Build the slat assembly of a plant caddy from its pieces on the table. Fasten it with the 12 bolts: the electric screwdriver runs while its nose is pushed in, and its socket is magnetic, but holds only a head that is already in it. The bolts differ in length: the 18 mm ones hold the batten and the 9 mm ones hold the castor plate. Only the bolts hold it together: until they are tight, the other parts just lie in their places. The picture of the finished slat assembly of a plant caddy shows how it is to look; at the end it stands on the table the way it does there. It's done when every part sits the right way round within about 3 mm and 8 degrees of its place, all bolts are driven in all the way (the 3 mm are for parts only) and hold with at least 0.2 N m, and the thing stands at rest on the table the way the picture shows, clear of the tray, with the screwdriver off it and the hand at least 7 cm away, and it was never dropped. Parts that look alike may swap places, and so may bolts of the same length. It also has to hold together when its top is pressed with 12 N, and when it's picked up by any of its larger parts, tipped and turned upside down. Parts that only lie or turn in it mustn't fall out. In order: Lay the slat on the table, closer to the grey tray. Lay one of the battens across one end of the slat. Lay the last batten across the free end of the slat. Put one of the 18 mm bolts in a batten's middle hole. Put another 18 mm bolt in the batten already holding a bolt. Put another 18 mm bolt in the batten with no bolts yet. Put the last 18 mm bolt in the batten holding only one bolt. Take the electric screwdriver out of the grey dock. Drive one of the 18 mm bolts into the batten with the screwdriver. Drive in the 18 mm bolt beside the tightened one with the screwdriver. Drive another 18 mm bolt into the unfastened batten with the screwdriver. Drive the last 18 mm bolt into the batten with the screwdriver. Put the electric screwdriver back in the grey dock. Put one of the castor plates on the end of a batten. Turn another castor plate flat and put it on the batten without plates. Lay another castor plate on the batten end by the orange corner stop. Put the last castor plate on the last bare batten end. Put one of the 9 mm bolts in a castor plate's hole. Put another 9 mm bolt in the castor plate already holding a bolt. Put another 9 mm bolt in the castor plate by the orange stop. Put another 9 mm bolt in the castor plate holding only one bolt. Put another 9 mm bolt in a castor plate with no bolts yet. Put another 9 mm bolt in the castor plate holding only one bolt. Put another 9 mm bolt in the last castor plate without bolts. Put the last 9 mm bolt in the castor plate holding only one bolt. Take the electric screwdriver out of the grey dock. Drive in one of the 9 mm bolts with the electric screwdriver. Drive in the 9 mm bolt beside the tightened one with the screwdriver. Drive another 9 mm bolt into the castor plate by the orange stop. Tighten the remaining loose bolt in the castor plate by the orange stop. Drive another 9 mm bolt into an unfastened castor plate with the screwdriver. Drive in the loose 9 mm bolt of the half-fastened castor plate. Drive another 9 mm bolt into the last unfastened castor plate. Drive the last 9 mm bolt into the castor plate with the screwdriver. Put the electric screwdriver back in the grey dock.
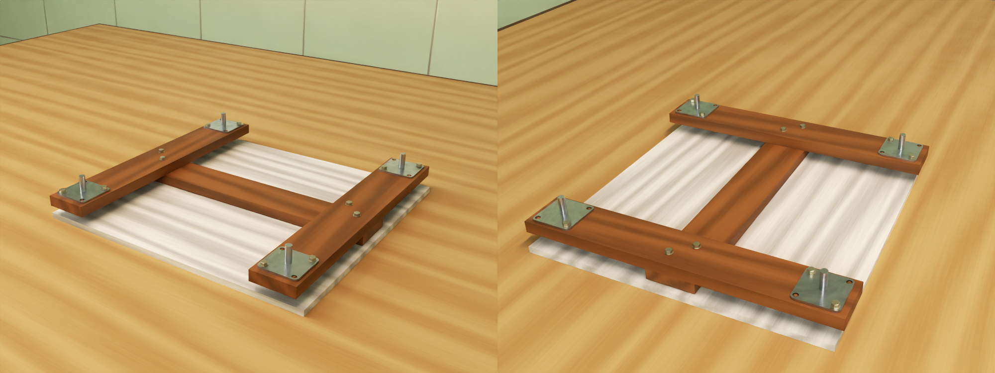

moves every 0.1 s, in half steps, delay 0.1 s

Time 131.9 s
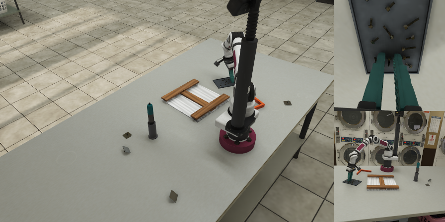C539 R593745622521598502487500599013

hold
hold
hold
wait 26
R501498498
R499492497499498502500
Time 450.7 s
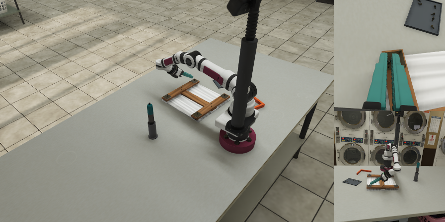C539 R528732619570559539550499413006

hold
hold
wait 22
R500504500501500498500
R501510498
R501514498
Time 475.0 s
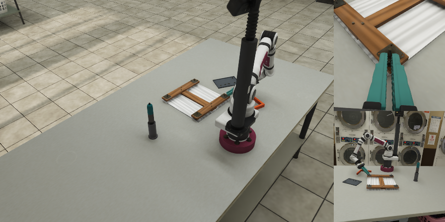C539 R576737575415552493499513599006

R503500499500502521500
R503502499500502516500
R502502501500500509500
hold
R500500500
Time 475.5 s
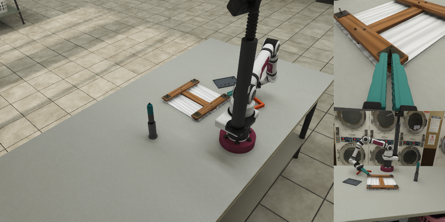C539 R576737575408537493497513599006

hold
hold
hold
hold
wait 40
R500500500499500502515
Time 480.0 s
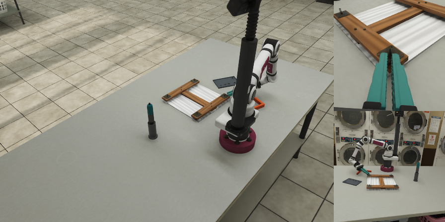C539 R576737575408538493497513599006

R500500500499500502504
hold
R502496501
R502492501
R504484502505498498500
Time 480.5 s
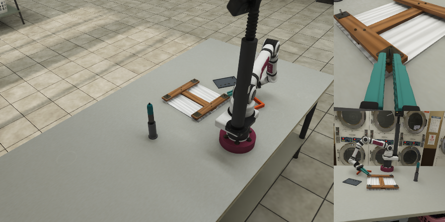C539 R577736575407537492497514599010

R507478504511496497500
R508480511525488495500
R504488518539480491500
R501494523551474489500
R502496526558470486500
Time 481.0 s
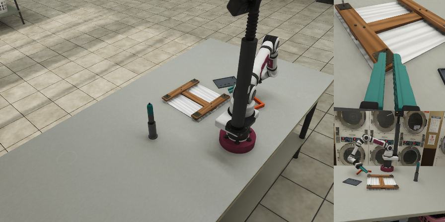C539 R578732578410543492487493599010

R503498529560466485500
R501498528560464485500
R503498529558462486500
R503500529556460485504
R503500529554460484500
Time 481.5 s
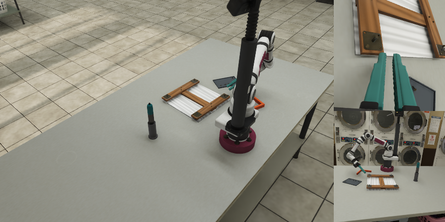C539 R578732585420559491455449573010

R502500526552458483500
R504500527551454482497
R504500527551452482500
R504500527548450483500
R503502524545450484500
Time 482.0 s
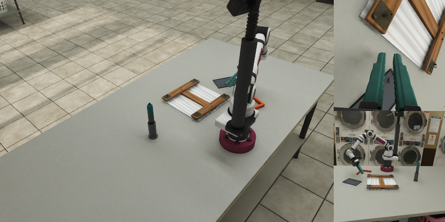C539 R579732592433574493426436520011

R503502524542448482500
R504502527542446482500
R504502527539444483500
R505502525536442483500
R502502526535440482500
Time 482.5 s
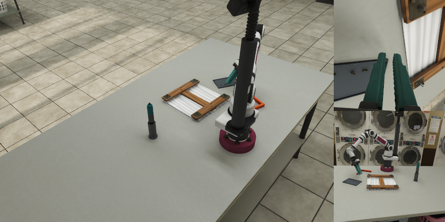C539 R580732598449586493422451460011

R504504527533440481500
R504504527530440482500
R505504525529438484500
R505504525526436485500
R505506528525436484500
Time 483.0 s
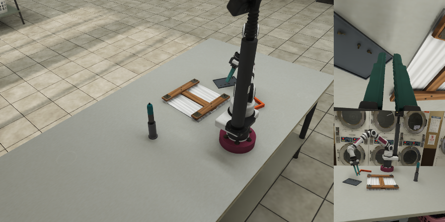C539 R581733605466594495453479414011

R505506528521436482500
R504504530518436483500
R504504527515440485500
R504504522513448489500
R501502514509464491500
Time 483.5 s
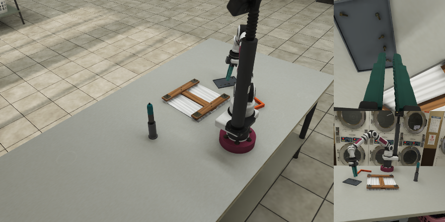C539 R582735611482598496506497400011

R500502509506480494500
hold
hold
hold
R500498500500500500500
hold
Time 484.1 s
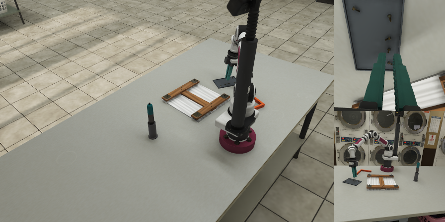C539 R582735613486599497519500402011

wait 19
R500502500
R500504500
R502508501
R502520501
R500530500
